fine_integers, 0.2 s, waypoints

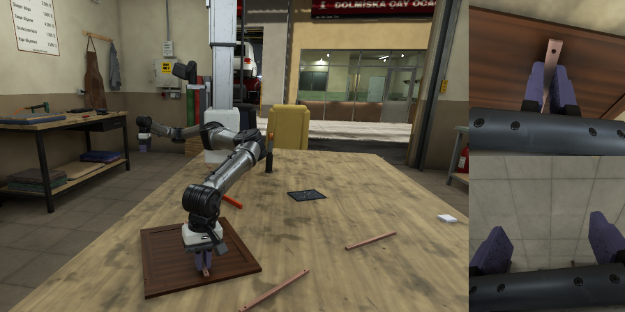R 491 -197 841, 0 0 -100, 0 100 0, 94. L 26 863 788, 0 0 -100, 94 34 0, 12. Base. Camera -39 1477 1235, -2 -97 -25, -100 1 2
49106,-19733,84131,19,-31390,36,9400,2565,86306,78847,-18083,-25670,-4,1156,0,0,0

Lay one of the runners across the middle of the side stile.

49108,-19740,84136,20,-31390,37,9400,2561,86306,78558,-18086,-25674,-3,957,26,-4,-5
